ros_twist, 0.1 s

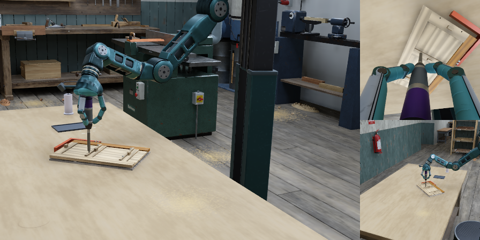R 575 268 144, 1 4 -100, -45 -89 -4, 23, tips 0 -21 151, 17 10 151, -16 9 150. Base. Camera 550 1946 593, -17 -95 -26, -99 17 3

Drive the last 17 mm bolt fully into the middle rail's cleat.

twist: {linear: {x: 0.001, y: 0.000, z: -0.026}, angular: {x: 0.00, y: 0.00, z: 0.00}}
gripper: {position: 0.008}
thumb: {thumb_x: 0.000, thumb_y: 0.000, thumb_z: 0.000}
index: {index_x: 0.000, index_y: 0.000, index_z: 0.000}
middle: {middle_x: 0.000, middle_y: 0.000, middle_z: 0.000}
cmd_vel: {linear: {x: 0.000, y: 0.000}, angular: {z: 0.00}}
